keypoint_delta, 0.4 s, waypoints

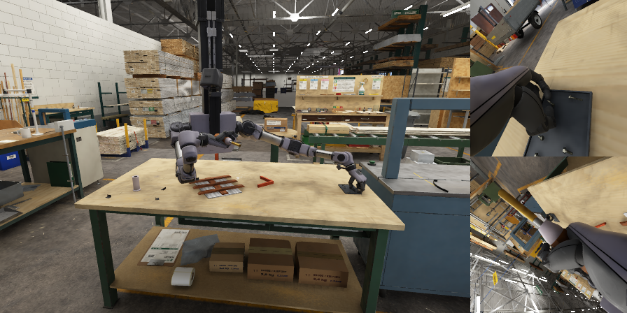R -1 191 1181, 74 -59 33, 56 81 19, 0, tips 35 63 104, 21 37 68, 5 36 68, -11 32 64, -25 30 61. L 741 622 1478, 0 100 0, -58 0 81, 5, tips 15 -32 108, 22 -61 109, 5 -43 74, -11 -40 66, -27 -38 59. Base. Camera 1384, 0 26 97, 100 0 0

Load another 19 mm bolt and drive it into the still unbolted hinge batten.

R500499500501500500500501500t499502499i500507489m502510490r501510489l500509486 L499503499503500496497500504t500495500i499504500m500500500r500500500l500500501 B500500500
